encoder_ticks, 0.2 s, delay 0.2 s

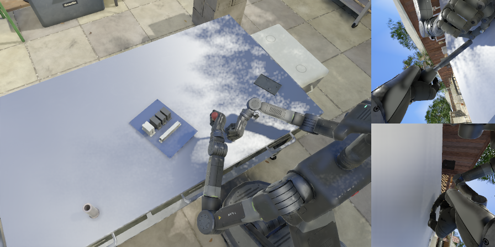R joints 43 11 -49 73 95 -73 -144, 449 96 6, 33 75 -57, -92 40 0, 0, tips 18 39 106, 20 51 108, 6 45 63, -10 43 56, -22 42 51. L joints 16 40 -26 119 26 -24 -52, 537 163 153, 95 7 -29, -14 96 -23, 0, tips 35 -63 103, 20 -36 70, 6 -35 70, -9 -30 65, -21 -29 64. Torso joints 256. Base. Camera 28 654 1244, 41 -28 -87, -50 -86 4
2537,2176,1493,2874,3128,1222,411,0,18,39,106,20,51,108,6,45,63,-10,43,56,-22,42,51,2234,2503,1757,3400,2340,1780,1455,0,35,-63,103,20,-36,70,6,-35,70,-9,-30,65,-21,-29,64,256,0,0,2048

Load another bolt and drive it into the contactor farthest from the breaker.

2536,2174,1493,2870,3127,1223,408,0,19,43,104,20,46,105,6,46,63,-10,42,57,-21,41,51,2221,2488,1750,3393,2324,1787,1452,0,34,-65,102,22,-43,55,6,-45,57,-10,-41,56,-22,-41,47,256,0,0,2048
